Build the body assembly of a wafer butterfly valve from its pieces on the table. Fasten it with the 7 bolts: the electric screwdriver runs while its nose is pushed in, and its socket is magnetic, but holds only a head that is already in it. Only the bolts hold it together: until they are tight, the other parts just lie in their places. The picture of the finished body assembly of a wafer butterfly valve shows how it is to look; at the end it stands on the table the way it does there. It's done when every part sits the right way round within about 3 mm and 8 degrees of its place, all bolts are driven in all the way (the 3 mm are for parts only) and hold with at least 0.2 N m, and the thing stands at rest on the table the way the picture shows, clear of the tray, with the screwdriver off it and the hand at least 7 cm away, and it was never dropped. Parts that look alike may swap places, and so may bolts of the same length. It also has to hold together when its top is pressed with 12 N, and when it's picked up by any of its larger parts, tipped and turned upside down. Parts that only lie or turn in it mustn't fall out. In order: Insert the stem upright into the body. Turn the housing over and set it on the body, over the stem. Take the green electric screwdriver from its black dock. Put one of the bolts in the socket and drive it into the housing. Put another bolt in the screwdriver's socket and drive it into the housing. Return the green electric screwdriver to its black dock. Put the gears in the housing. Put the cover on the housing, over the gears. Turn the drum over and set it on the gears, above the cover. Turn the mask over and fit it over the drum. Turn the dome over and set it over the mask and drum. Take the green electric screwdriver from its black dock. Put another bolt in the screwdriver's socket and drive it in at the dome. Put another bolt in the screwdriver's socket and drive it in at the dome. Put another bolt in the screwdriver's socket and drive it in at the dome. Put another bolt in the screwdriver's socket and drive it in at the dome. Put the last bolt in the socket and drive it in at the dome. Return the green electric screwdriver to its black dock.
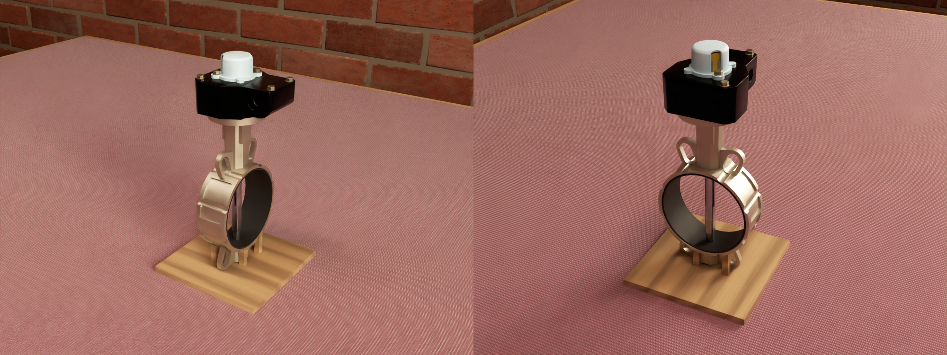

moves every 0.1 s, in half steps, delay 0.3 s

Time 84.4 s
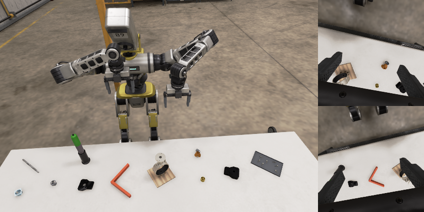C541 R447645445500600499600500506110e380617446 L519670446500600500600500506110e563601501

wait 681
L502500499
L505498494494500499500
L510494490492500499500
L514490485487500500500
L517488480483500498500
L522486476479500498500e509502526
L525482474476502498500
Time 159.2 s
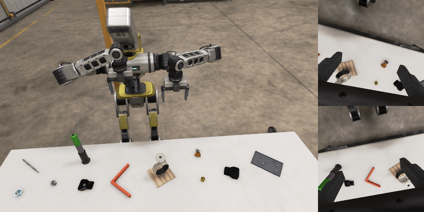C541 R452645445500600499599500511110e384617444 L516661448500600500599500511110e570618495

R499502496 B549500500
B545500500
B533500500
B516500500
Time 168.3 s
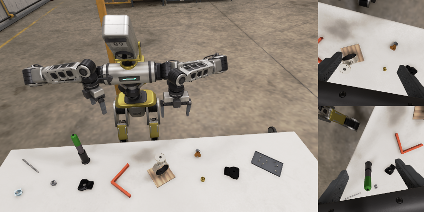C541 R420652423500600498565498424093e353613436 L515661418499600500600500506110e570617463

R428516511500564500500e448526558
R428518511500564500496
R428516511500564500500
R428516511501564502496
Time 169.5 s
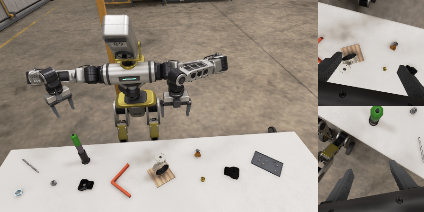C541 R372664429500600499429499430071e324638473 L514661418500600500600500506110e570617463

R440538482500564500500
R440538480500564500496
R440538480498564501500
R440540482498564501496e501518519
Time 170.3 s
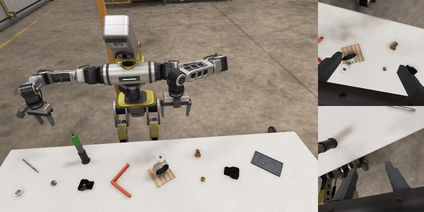C541 R343682422500600499404500527055e323648488 L515661418500600500600500506110e570618463

R440538482500564500500
R440536482498564501496
R440536482498564501500
R437538482500564500496
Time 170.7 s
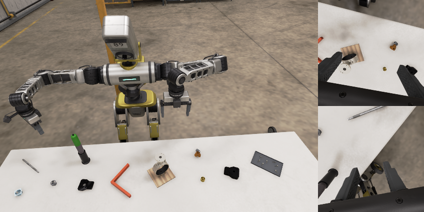C541 R331689419500600500424500565048e323648489 L515661418500600500600500506110e570618463

R437538482500564500500
R439538481501564502496
R439538481500564503500
R440538482498564501497
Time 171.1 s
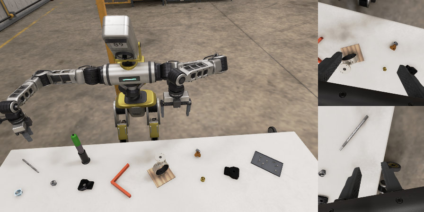C541 R316699415500600500470500595040e322647486 L515661418500600500600500506110e570618463

R440538482500564500500
R444538482500560500497e505486459
R452538483500552503500
R463538487500542503500
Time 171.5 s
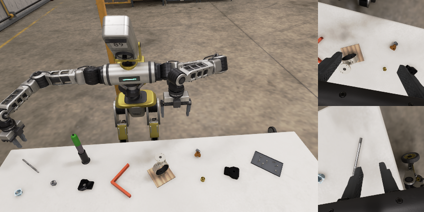C541 R303707411500600500519500598033e323646479 L515661418500600500600500506110e570618463

R474536492498528501500e506494471
R484530495498516501500 Le500502500
R494526499e503500488
R500520500500502500500
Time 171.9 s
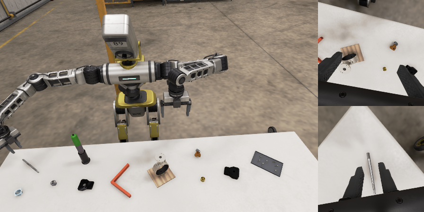C541 R294716408499600500549500587030e324644471 L515661418500600500600500506110e570616463

hold
hold
hold
R500500500
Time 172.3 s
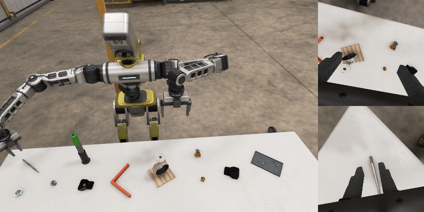C541 R293720408499600500553500585030e325644469 L515661418500600500600500506110e570616463

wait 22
R500502500500500500497
R500512500
R502526499500500500496
R503540498
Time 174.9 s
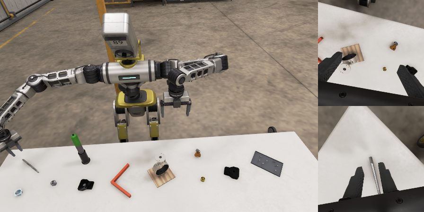C541 R293720408499600500552500585027e325644469 L515661418500600500600500506110e570616463

R502548496500500500497
R500546497
R502542496
R500534497
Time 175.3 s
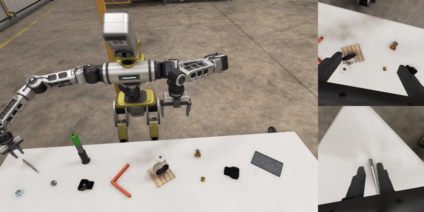C541 R294726408499600500552500585020e325645467 L515661418500600500600500506110e570616463

R500526500
R500518500
R500514500
R500510500
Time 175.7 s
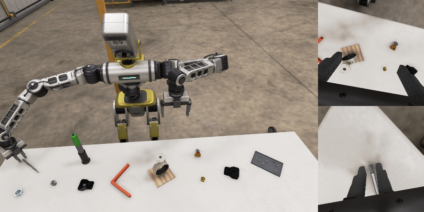C541 R294735407499600500552500585020e327648462 L515661418500600500600500506110e570616463

R500510500
hold
hold
hold
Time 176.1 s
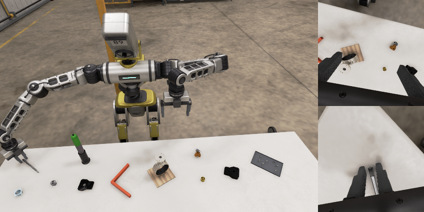C541 R294737407500600500552500585021e328649461 L515661418499600500600501506110e570616463

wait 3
R500510500500500500503
R500508500
R500504500501500502488
R500502500
R500502503500500500489
R500500503
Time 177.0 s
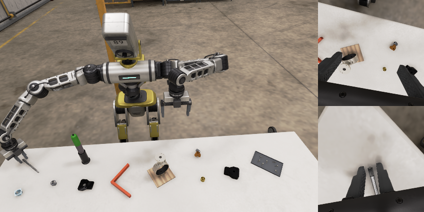C541 R294737407500600500552500585023e328649461 L515661418499600500600501506110e570616463

hold
hold
R500500500
hold
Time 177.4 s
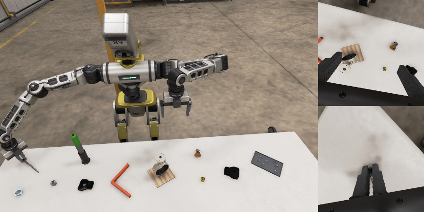C541 R294737407500600500552500585008e327649461 L515661418500600500600500506110e570616463

hold
hold
hold
hold
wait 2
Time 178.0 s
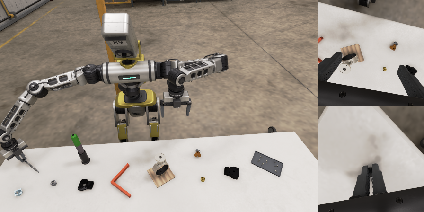C541 R294737407500600500552500585008e327649462 L515661418500600500600500506110e570616463

hold
hold
hold
hold
hold
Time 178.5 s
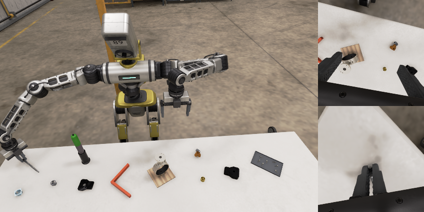C541 R294737407500600500552500585008e327649461 L515661418500600500600500506110e570616463

hold
hold
hold
hold
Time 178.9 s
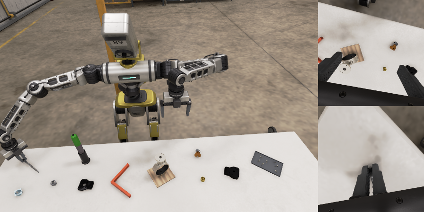C541 R294737407500600500552500585008e327649461 L515661418500600500600500506110e570616463

hold
hold
hold
hold
